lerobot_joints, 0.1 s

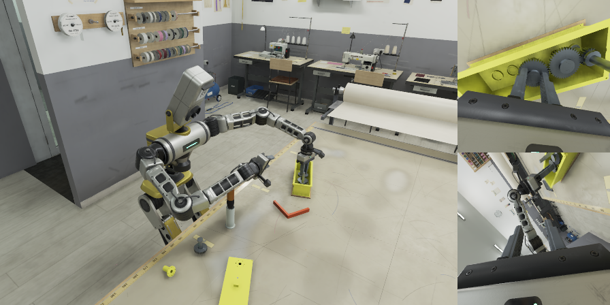R joints 72 17 -67 91 -69 37 -108, 450 159 278, 0 98 -20, -34 -19 -92, 40. L joints 103 56 -124 59 -68 74 -13, 510 477 79, 2 -5 -100, -18 -98 5, 24. Torso joints 332. Base. Camera 1002 -935 982, -51 71 -48, 81 59 1
{"right_j1.pos": 71.5, "right_j2.pos": 17.3, "right_j3.pos": -66.6, "right_j4.pos": 91.2, "right_j5.pos": -68.8, "right_j6.pos": 36.7, "right_j7.pos": -107.9, "right_grip.pos": 37, "left_j1.pos": 103.4, "left_j2.pos": 56.3, "left_j3.pos": -123.9, "left_j4.pos": 59.1, "left_j5.pos": -68.0, "left_j6.pos": 73.9, "left_j7.pos": -12.7, "left_grip.pos": 22, "t1.pos": 332.4, "forward.pos": 0.0, "left.pos": 0.0, "turn_left.pos": 0.0}

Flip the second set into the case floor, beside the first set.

{"right_j1.pos": 71.5, "right_j2.pos": 17.4, "right_j3.pos": -66.7, "right_j4.pos": 91.3, "right_j5.pos": -68.9, "right_j6.pos": 36.7, "right_j7.pos": -107.9, "right_grip.pos": 37, "left_j1.pos": 104.0, "left_j2.pos": 56.0, "left_j3.pos": -124.3, "left_j4.pos": 60.1, "left_j5.pos": -69.2, "left_j6.pos": 73.9, "left_j7.pos": -11.0, "left_grip.pos": 0, "t1.pos": 332.4, "forward.pos": -0.1, "left.pos": -0.1, "turn_left.pos": 0.0}
